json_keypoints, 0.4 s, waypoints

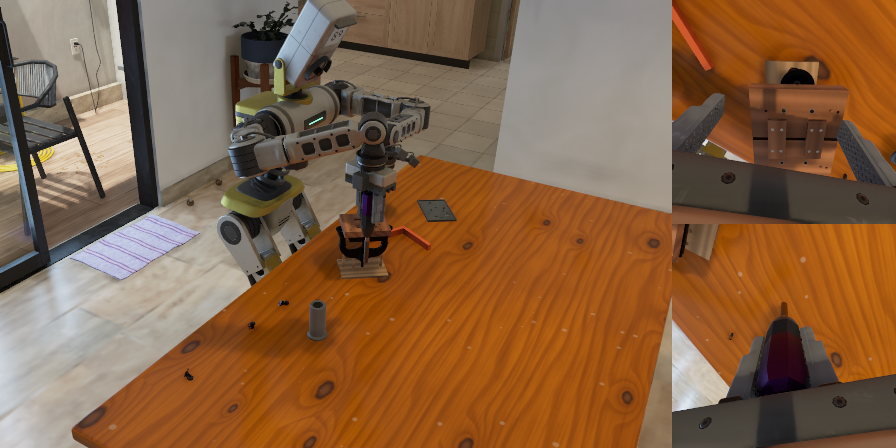R 478 -350 292, 1 0 -100, 98 -20 0, 32. L 389 -107 183, 2 -1 -100, 46 -89 2, 110. Base. Camera 1086 -1568 993, -44 77 -47, 86 51 3
{"right": {"points": [477.2, -350.5, 411.7, 452.3, -345.1, 291.5, 503.4, -355.5, 291.8]}, "left": {"points": [387.4, -105.1, 302.6, 419.2, -164.3, 183.8, 359.6, -48.8, 181.5]}, "base": [0.0, 0.0, 0.000]}

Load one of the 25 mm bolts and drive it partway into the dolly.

{"right": {"points": [476.4, -349.6, 411.9, 456.0, -345.2, 291.9, 497.4, -353.2, 291.9]}, "left": {"points": [392.7, -33.3, 302.7, 382.3, -98.6, 183.3, 404.1, 29.5, 182.0]}, "base": [0.2, 0.0, -0.001]}
